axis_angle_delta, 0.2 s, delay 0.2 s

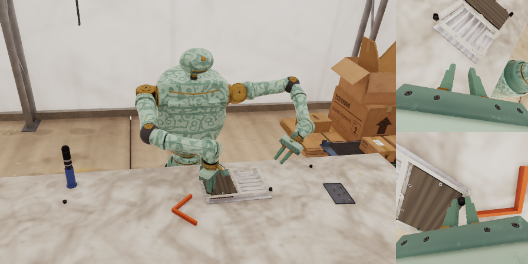R 576 14 82, -2 6 -100, 71 -70 -6, 15. L 415 400 95, 26 -66 -70, -88 -46 11, 28. Base. Camera 1699 -284 1013, -85 17 -49, 18 98 4

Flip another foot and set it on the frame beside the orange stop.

right position: 0.4 -0.5 -1.5; rotation: -0.89 -0.43 0.14 3.7; gripper: 0.0
left position: -1.4 6.5 -1.4; rotation: 0.81 0.54 0.23 14.5
base: 0.0 0.0 0.0
